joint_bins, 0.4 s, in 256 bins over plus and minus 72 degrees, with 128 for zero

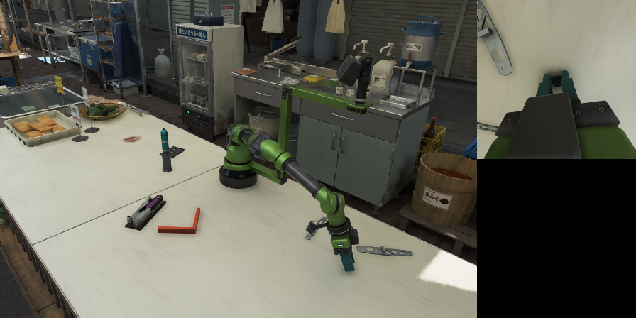R joints -58 71 40 47 -44 66 -56, 137 631 22, -17 30 -94, 87 50 0, 23. Camera 954 982 785, -62 -64 -45, -72 69 1

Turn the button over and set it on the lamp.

130 120 127 134 128 131 130 56
